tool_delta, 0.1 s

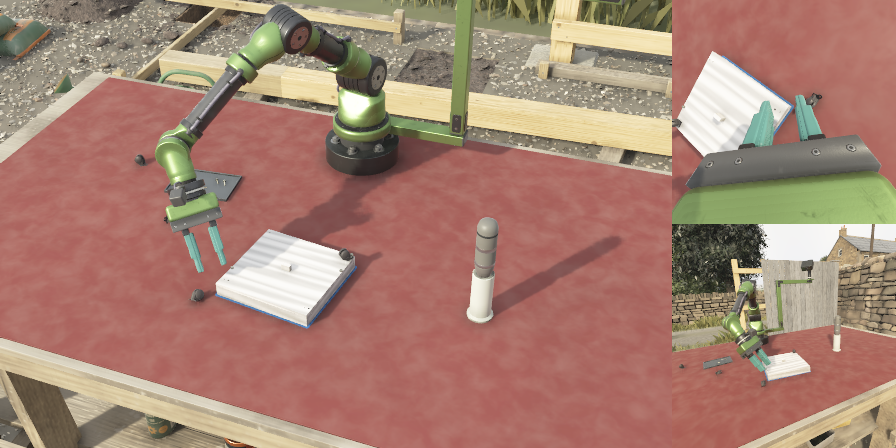R -258 1043 1292, 29 81 -51, -95 16 -28, 33. Camera 1116, -1 60 80, 100 2 0

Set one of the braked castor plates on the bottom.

R496515502478507537500
